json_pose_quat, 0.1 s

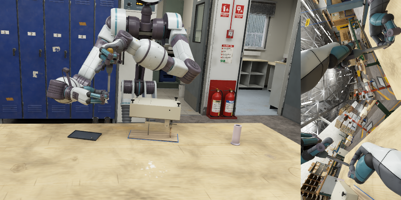R 759 -253 249, -16 99 -3, 98 15 -14, 0, tips 24 49 133, 28 65 135, 9 55 86. L 821 -222 400, 87 35 -36, -40 91 -9, 0, tips 84 -118 98, 31 -46 88, 8 -47 77. Base. Camera 1963 -282 532, -95 18 -24, 17 98 6
{"right": {"position": [0.759, -0.253, 0.249], "rotation": [0.561, -0.502, -0.511, -0.416], "gripper": 0.000, "thumb": [0.024, 0.049, 0.133], "index": [0.028, 0.065, 0.135], "middle": [0.009, 0.055, 0.086]}, "left": {"position": [0.821, -0.222, 0.400], "rotation": [0.561, -0.195, 0.801, 0.080], "gripper": 0.000, "thumb": [0.084, -0.118, 0.098], "index": [0.031, -0.046, 0.088], "middle": [0.008, -0.047, 0.077]}, "base": [0.000, 0.000, 0.000]}

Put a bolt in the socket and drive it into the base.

{"right": {"position": [0.758, -0.251, 0.249], "thumb": [0.025, 0.052, 0.132], "index": [0.028, 0.062, 0.134], "middle": [0.009, 0.055, 0.085]}, "left": {"position": [0.820, -0.222, 0.400], "rotation": [0.560, -0.196, 0.801, 0.081], "thumb": [0.084, -0.117, 0.099], "index": [0.031, -0.046, 0.084], "middle": [0.007, -0.050, 0.073]}}
